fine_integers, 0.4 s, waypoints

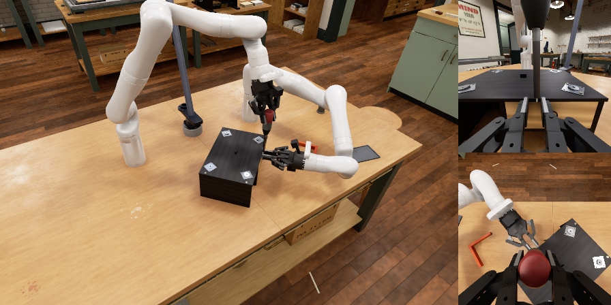R 446 102 320, 41 1 -91, 1 -100 -1, 35. L 464 117 133, -76 -65 -5, -65 76 0, 20. Camera 1112 -519 932, -62 42 -66, 54 84 2
44554,10247,31977,-30629,-75,-6495,3530,46394,11668,13321,5729,-15453,5468,1960

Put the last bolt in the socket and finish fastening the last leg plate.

44704,10301,32863,-30564,-17,-6698,2588,47554,12600,13199,6227,-15327,5947,1800
